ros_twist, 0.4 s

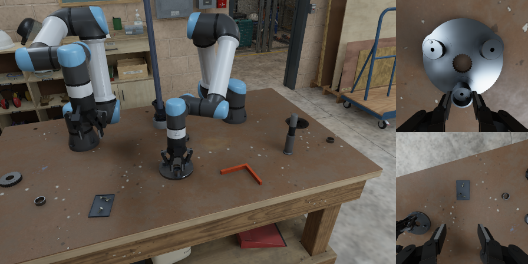R 496 -330 303, 0 0 -100, -26 -97 0, 56. L 466 -26 58, 7 -5 -100, 14 99 -4, 37. Camera 1419 -227 825, -81 25 -52, 30 95 -1

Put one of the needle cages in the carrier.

right_twist: {linear: {x: 0.000, y: 0.000, z: 0.000}, angular: {x: 0.00, y: 0.00, z: 0.00}}
right_gripper: {position: 0.056}
left_twist: {linear: {x: 0.005, y: -0.003, z: -0.015}, angular: {x: 0.09, y: 0.13, z: 0.00}}
left_gripper: {position: 0.028}
